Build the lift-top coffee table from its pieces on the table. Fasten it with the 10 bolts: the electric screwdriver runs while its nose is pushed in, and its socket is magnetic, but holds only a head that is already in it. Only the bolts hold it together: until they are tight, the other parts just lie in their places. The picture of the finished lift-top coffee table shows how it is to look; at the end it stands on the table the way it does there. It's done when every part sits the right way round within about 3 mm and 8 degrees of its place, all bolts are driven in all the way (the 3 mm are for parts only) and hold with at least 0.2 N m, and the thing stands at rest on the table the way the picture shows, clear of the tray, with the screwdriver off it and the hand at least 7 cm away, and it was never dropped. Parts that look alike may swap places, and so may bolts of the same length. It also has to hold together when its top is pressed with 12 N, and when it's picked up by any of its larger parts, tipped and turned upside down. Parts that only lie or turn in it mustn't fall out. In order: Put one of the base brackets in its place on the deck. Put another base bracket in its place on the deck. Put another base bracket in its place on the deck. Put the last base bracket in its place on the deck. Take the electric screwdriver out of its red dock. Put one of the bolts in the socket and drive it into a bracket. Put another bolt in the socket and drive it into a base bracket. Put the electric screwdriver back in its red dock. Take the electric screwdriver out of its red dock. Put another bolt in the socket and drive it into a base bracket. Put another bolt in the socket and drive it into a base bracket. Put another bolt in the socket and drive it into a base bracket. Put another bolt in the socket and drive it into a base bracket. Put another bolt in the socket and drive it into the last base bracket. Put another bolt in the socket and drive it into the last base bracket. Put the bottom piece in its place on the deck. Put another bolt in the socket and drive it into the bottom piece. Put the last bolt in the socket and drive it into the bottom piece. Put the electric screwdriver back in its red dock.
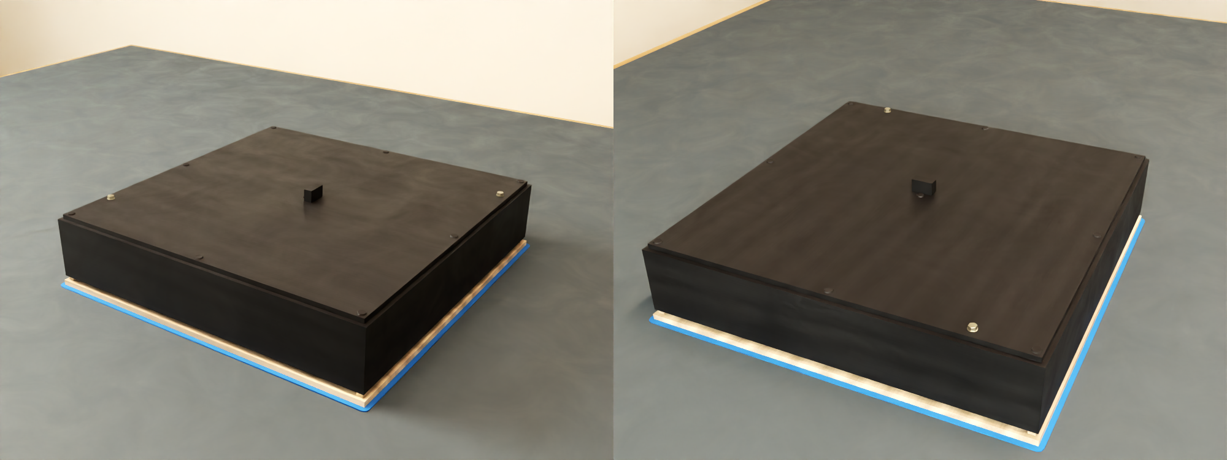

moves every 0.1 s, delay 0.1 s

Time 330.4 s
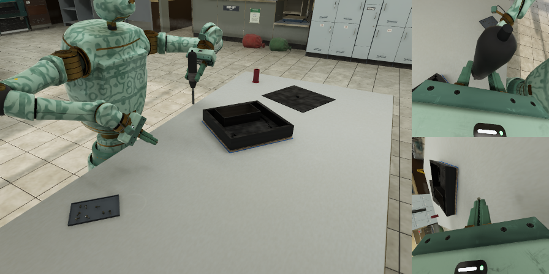C530 R455638482570566527465565433002e352579441 L486591522464566435413500549035e506582625

R517489538480479474500
R518489539480481473500
R518489538479483472500
R518489536479485473500
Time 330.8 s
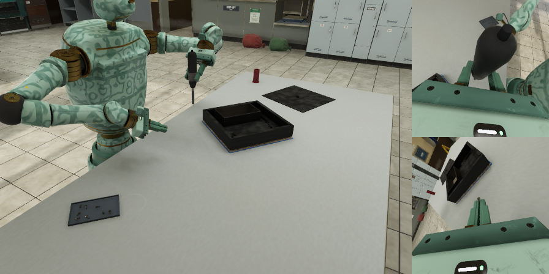C530 R462633499582545535513545412002e360588440 L486591522464566435413500549035e506582625

R519489535481488475500
R522490531485492480500
R525491527489495485500
R527493522494497491500
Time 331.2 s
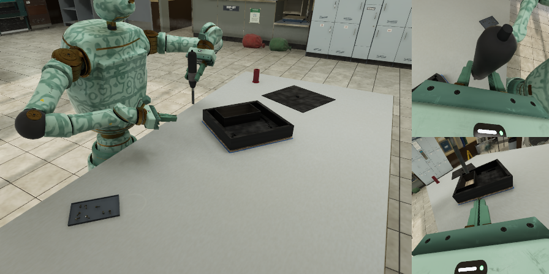C530 R471629514588525541540509409002e371601443 L486591522464566435413500549035e506582625

R527495518
R524496514
R519497510
R512498506
